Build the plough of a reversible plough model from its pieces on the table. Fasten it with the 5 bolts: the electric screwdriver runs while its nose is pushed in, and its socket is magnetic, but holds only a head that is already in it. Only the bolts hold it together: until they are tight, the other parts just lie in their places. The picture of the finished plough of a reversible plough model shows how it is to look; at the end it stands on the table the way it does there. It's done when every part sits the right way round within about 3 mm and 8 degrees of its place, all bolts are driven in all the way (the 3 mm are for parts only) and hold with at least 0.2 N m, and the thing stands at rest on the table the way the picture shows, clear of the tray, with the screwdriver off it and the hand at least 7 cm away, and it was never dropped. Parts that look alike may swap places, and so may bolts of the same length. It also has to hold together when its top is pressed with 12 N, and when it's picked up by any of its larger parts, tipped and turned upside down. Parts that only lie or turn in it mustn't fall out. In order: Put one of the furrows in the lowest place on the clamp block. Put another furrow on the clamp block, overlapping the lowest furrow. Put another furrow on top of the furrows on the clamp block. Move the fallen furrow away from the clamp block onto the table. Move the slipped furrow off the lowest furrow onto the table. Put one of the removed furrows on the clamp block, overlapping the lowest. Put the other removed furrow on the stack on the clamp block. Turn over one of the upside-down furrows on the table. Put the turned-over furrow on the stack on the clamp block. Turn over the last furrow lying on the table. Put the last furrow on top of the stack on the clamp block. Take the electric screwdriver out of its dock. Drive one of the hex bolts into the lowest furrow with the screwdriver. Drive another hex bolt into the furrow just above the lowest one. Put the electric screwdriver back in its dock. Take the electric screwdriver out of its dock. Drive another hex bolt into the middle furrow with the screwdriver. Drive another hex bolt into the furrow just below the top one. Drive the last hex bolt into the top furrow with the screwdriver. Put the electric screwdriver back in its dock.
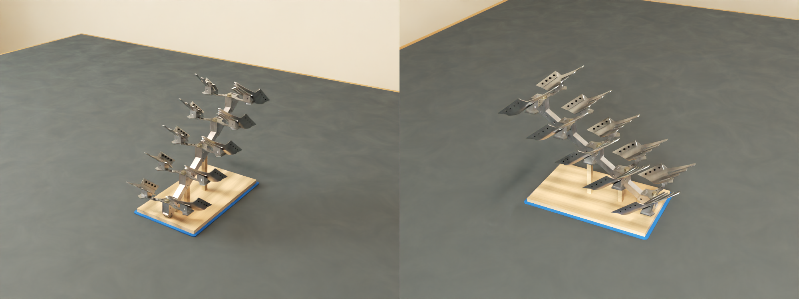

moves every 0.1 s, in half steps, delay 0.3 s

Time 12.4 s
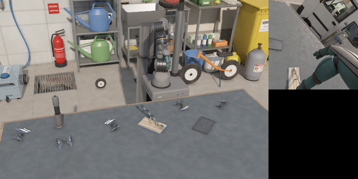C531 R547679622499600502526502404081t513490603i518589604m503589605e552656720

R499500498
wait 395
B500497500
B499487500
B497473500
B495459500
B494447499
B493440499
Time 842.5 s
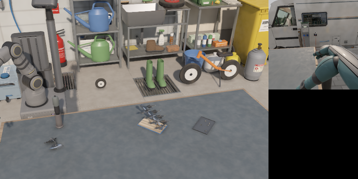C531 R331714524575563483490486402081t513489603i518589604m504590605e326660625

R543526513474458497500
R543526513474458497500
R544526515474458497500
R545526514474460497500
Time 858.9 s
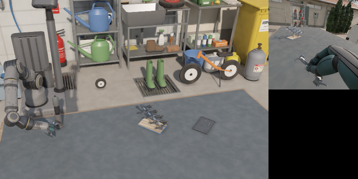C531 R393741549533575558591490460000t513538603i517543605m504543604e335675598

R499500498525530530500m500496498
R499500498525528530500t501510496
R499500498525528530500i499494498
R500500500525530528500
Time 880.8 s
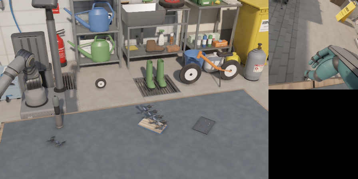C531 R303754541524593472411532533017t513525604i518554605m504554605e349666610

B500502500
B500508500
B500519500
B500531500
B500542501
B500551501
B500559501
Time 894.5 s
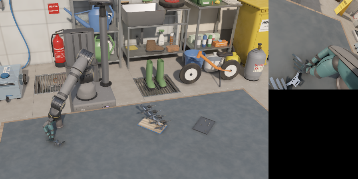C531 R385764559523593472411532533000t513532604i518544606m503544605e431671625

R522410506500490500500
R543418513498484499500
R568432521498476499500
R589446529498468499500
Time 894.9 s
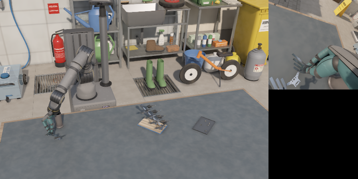C531 R385752559524593472411532532000t513532604i518544606m503544605e430667630

R602458532498462499500t500508497
R609464534495458497500
R613466533495458497500
R617466532495458497500
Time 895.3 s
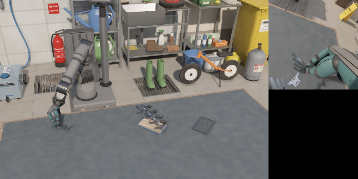C531 R396741563527593474408533520000t513532604i518544606m503544605e429661641

R619466531496458499500
R616468530496456499500
R616468530496456499500
R616468530497456497500
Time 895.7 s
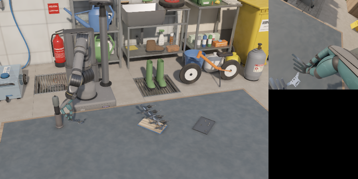C531 R414736568534592478406534497000t513532604i518543605m503544605e423657654

R618468529497458497500
R620468529495458497500
R623470530495458497500
R622470535495456497500
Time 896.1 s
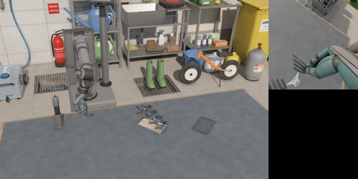C531 R433731573538591485410534474000t513532604i518543605m503544605e418656661

R622468535495456497500
R620466537496456499500
R620466535496458499500
R620468535496458499500
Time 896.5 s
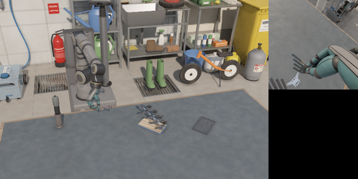C531 R453726578542590492418534453000t513532604i518543605m503544605e416655663

R619472533495458497500
R619472533495456497500
R617472532495456497500
R614470531495458497500
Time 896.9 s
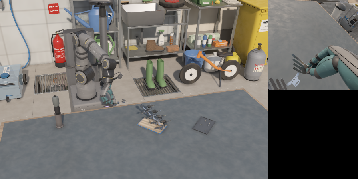C531 R472721584543590499432532434000t513532604i518543605m503544605e418655663

R612472531497458497500
R604482529497462497500
R590500527497466497500
R568522521498474499500
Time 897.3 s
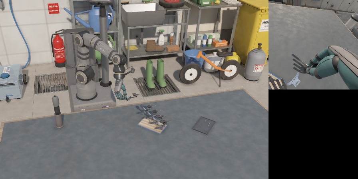C531 R491716590543590507449531420000t513532604i518543605m503544605e423656662

R545548512498484499500
R524566506
R513572503499496498500
R506564500
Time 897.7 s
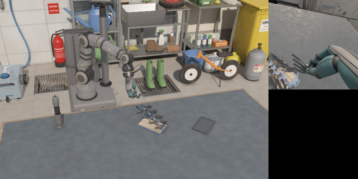C531 R505717594542590513464530411000t513532604i518543605m503544605e429656660

R502550501
R500532500
R498518501
Rt501509497
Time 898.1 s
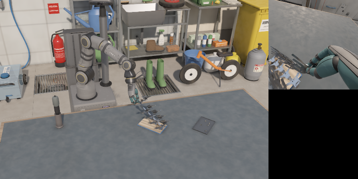C531 R508727595542590514467529410000t513532604i518543605m503544605e433657659

hold
hold
hold
hold
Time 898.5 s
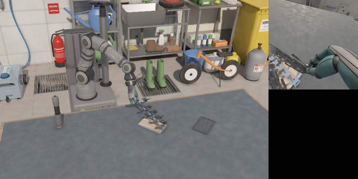C531 R508731595542590514467529410000t513532604i518543605m503544605e434657658

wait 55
R499502498502500501500
R499510496509498504500
R499518496516496504500
R499524496518496505500
R499522496516496504500
R499516496511498503500t502509498
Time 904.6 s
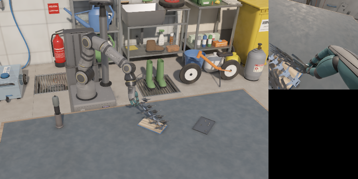C531 R508731595541590516467531411000t513532604i518543605m503544605e434657658

R498512499
hold
R500502500t501509497
R501500502
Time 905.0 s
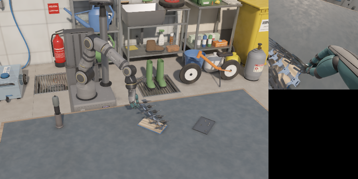C531 R508735595539589524468537413000t513532605i518543605m503544605e437659656

R501500502499500498500
R501500502
R499500502
hold
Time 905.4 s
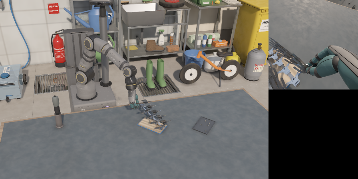C531 R508736595538589525468538413000t513532605i518543606m503544605e438659655

hold
R499500498499500498500i499493497
hold
R497500497
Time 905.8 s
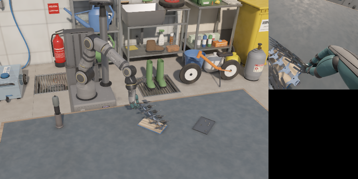C531 R508736596539589524468538413000t513532605i518544606m503544605e437659656

hold
Ri499494498
hold
hold
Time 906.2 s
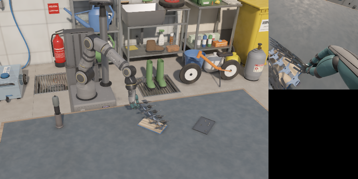C531 R508736595540589524469538413000t513532605i518543605m503544605e437659656

Rt500509497m501498499
hold
hold
hold
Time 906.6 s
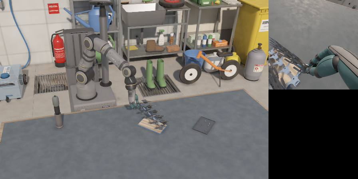C531 R508736595540588524469538413000t513532605i518543606m503544605e437659656

hold
Rt501509497
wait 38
R498498499497500497500
R498500499496500495500
R498500501496498493500
R498500501498498492500
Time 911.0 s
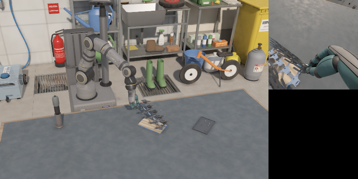C531 R508736595540589524469538413000t513532605i518543606m504544605e437659656

R498500501498498492500
hold
R499500498496500495500
hold
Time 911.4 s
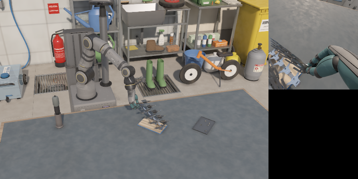C531 R508736595542588523470537412000t513532605i518543606m504544605e436658656

R501502498497500497500
R501502498497500497500
R501502498496500495500
R499500498496500493500
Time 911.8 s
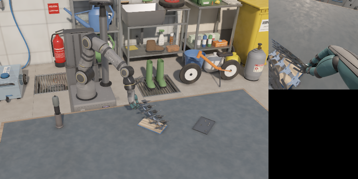C531 R508736595545587522472537411000t513532605i518543606m504544605e435658657

R498500499496500493500t502509497
R498500499496500493500
R498500501496500493500i499495498
R496500501496500493500
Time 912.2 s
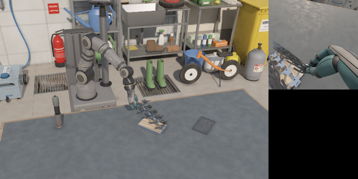C531 R508736595547586520472536411000t513532605i518543606m504545605e434658657

hold
hold
hold
hold
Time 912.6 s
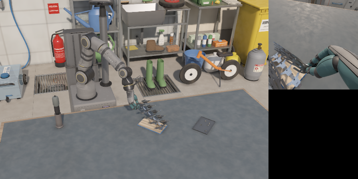C531 R508736595550585518474535410000t513532605i517544606m504544605e433657658

hold
hold
Rt501509497
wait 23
Rm499498499
hold
hold
Rt501509497
hold
hold
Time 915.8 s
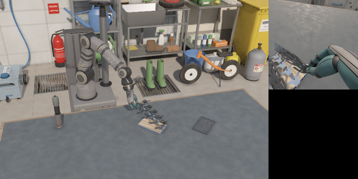C531 R508736595551584517474534410000t513533604i517544606m503545605e432657658

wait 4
Rt500509497
hold
hold
Rt501509497
hold
hold
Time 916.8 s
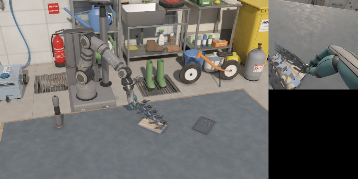C531 R508736595551584517474534410000t512533604i517544606m503545605e432657658

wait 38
Rt500505499i500497499m500499500
Rt500501500i500499500m500499500
Rt500499500i500501500m500501500
Rt500499500i500502500m500502500
Rt500498500m500503500
Rt500497500i500503500m500503500
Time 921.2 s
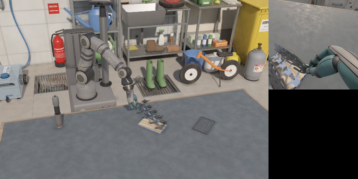C531 R508736595551584517474534410001t512532605i517545606m503545605e432657658

Rt500493500i500509500m500507500
Rt501495500
Ri500506500
hold
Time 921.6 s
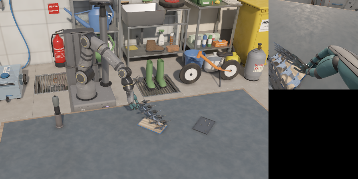C531 R508736595551584518474534410006t512529605i517547606m503548605e432657658

hold
hold
hold
Rm501500500
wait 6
R498496499
R493490498
R486480495
R478468494
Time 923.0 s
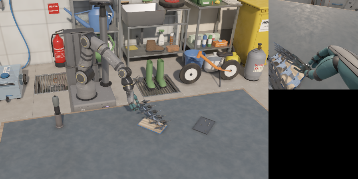C531 R508736595551584518474534410017t513525605i517555606m504554605e432657658

R475460492
R475462492
R481472493
R488484495
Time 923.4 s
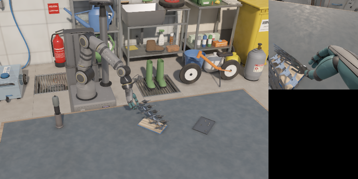C531 R506733595551584517474534410017t513525605i517555606m504554605e430657659

hold
hold
hold
hold
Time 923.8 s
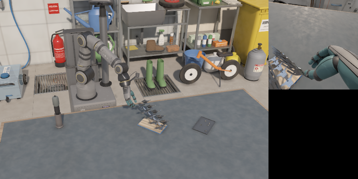C531 R503729594551584517474534410017t513525605i517555606m504554605e427656660

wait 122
R500492500
R500484500
R500462500
R499440498
R499414498
R499396496
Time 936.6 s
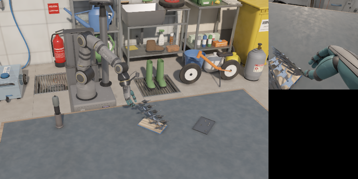C531 R503728594551584517474534410017t513525605i517555606m504554605e427656660

R496392487497502497500
R493400473495506495500
R484422448490510493500
R475446426487514489500i500499500
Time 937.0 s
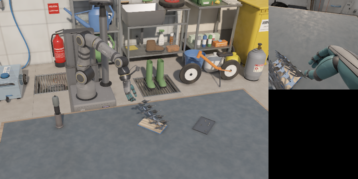C531 R503717594551584517474534410017t513525605i517555606m504554605e424656661

R467470405481516484500t500498500i500501500m500502500
R464486392477520484500t500500499i500499500m499500500
R462494384474522482500t500495500i500505500m500505500
R465500381474522480500t500498500i500503500m500502500
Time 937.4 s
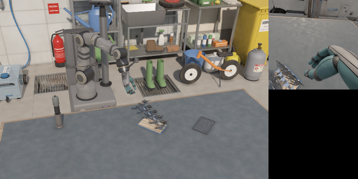C531 R502703587555583511471531409017t513525605i517554606m504554605e424656661

R467500381474522480500t500495500i500505499m500505500
R469502382474522480500t500498500m500503500
R469502382472524481500t500495500i500505500m500505500e540510470
R467502382472524481500t500499500i500502500m500502500
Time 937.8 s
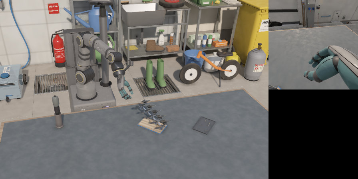C531 R497701569562578495464523410023t513522605i517557606m504557605e426656659

R470500390474522482500t500494500i500505500m500505500
R471500402477520484500t500490500i500509500m500509500
R476500422482516486500t500485500i500514500m500514500
R484502442487510491500t500483500i500516500m500516500
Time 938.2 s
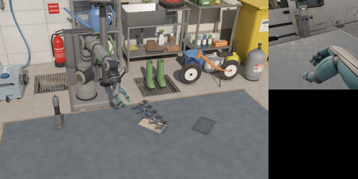C531 R492701550568569477455515412031t513518605i517561605m503561605e431657654

R488502464492506494500t500487500m500512500
Ri500506500
R496500493498502499500
hold
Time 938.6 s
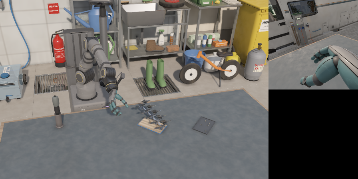C531 R489701536571561463448509415058t513504605i518575606m503575606e436660649

hold
hold
hold
hold
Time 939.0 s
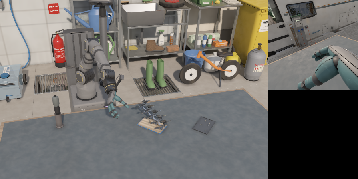C531 R488701534571559461447508415072t513497605i518581606m503582605e437660648

B498498500
B493493500
B485485500
B478478500
B471472499
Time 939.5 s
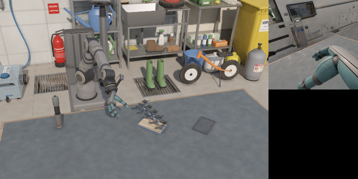C531 R488701534571559461447508416072t513497605i518581606m503582605e437660648

B465466499
B460460499
B456456499
B452453499
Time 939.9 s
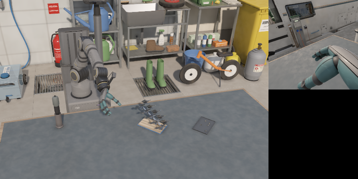C531 R475701541571559461447508416072t513497605i518581606m503582605e427660654

B449451500
B448449500
B448449499
B448449499
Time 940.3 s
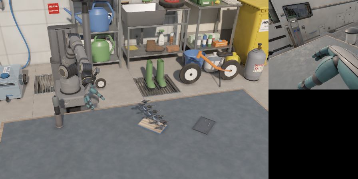C531 R453701554571559461447508416072t513497605i518581606m503582605e405660666

B450451499
B453454499
B457458499
B461462499
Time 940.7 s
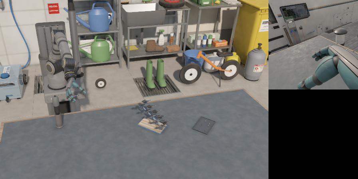C531 R426701569571559461447508416072t513497605i518581606m503582605e380660681

B467467500
B474474500
B481481500
B487488500
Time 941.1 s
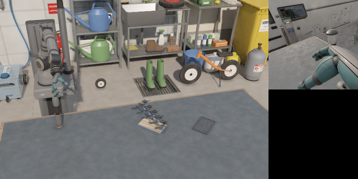C531 R405701581571559461446508416072t513497605i518581606m503582605e358660694

hold
hold
hold
hold
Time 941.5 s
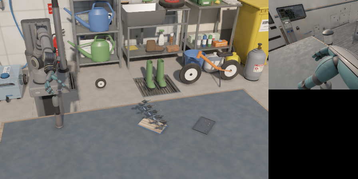C531 R396701586571559461446508416072t513497605i518581606m503582605e347660700

hold
hold
hold
hold
hold
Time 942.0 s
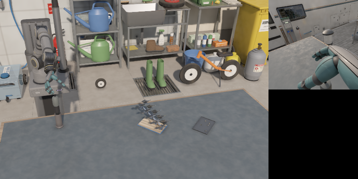C531 R396701586570559461446508416072t513497605i518581606m503582605e347660700

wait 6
R498504499
R498514499
R498532501
R498552501
R500558500500498500500
R500554500
